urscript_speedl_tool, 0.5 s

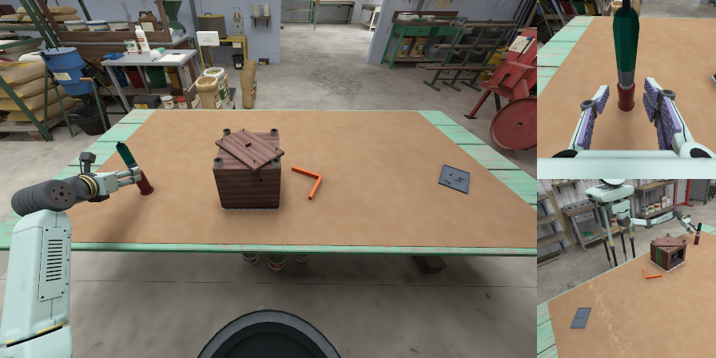R -464 437 489, -2 50 87, 100 0 3, 56. Base. Head 0 43. Camera 564, 0 68 73, 100 0 0

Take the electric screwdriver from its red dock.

speedl(in_tool([0.010, -0.002, 0.018, -0.02, 0.00, 0.01]), a=5)
rq_move(143)
set_base([0.000, 0.000, 0.000])
set_head([0.00, 0.00])
